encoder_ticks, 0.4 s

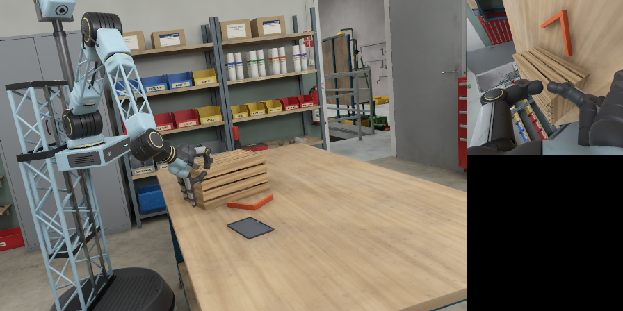R joints 44 45 -5 108 67 69 45, 624 -277 931, 50 68 -53, -54 -24 -81, 6, tips 0 -15 158, 30 125 157, 0 13 161, -30 119 162. Torso joints 506. Base. Camera 860 -1593 1250, -10 97 -20, 99 7 -13
2545,2558,1991,3278,2812,2833,2559,6,0,-15,158,30,125,157,0,13,161,-30,119,162,506,0,0,2048

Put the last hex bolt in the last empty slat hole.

2520,2558,1996,3224,2758,2745,2352,6,0,-15,158,30,124,158,0,13,161,-30,124,157,506,0,0,2048
